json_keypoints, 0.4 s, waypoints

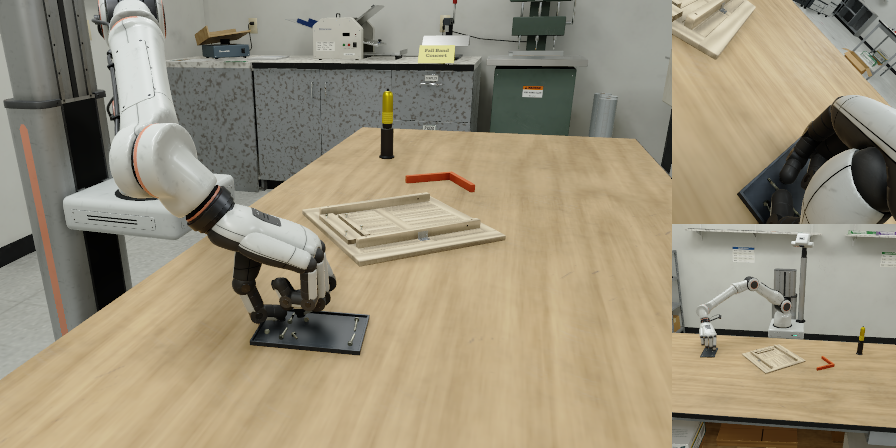R 586 -453 766, 8 4 -100, 88 46 9, 0, tips 24 51 155, 26 82 157, 9 61 105, -14 57 94, -30 56 85. Base. Camera 854 -1109 1167, -27 90 -34, 96 29 -1
{"arm": {"points": [576.3, -457.6, 885.5, 576.9, -457.8, 765.1, 594.5, -448.5, 766.8], "thumb": [24.2, 51.4, 155.0], "index": [25.6, 82.3, 156.8], "middle": [8.8, 61.3, 105.2], "ring": [-14.4, 57.5, 94.0], "little": [-30.5, 55.9, 84.6]}, "base": [0.0, 0.0, 0.000]}

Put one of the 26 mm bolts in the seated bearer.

{"arm": {"points": [575.4, -458.3, 880.5, 576.0, -458.4, 760.1, 593.6, -449.2, 761.8], "thumb": [24.2, 51.5, 155.0], "index": [25.6, 82.2, 157.1], "middle": [8.3, 61.9, 105.1], "ring": [-14.4, 57.6, 93.8], "little": [-30.4, 55.8, 84.4]}, "base": [0.0, 0.1, 0.000]}
